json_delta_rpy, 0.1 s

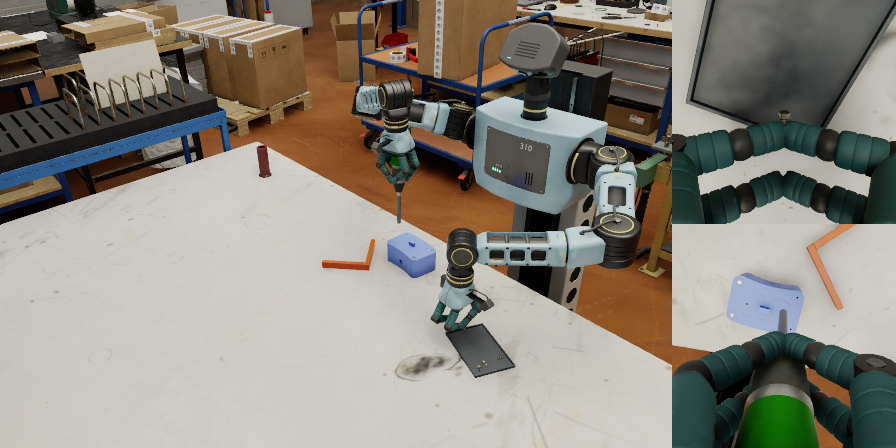R 415 -142 262, -2 1 -100, 17 -99 -1, 0, tips 20 -5 125, 19 5 126, -19 11 129, -19 -15 130. L 522 160 18, 0 -3 -100, 100 0 0, 0, tips 19 5 108, 19 -5 108, -19 -6 109, -19 5 109. Base. Camera 1352 833 929, -52 -69 -51, -78 63 -6

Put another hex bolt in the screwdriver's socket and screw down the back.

{"left": {"position": {"x": -0.3, "y": -0.5, "z": 0.3}, "rotation": {"roll": 0.0, "pitch": 0.1, "yaw": -0.5}}}
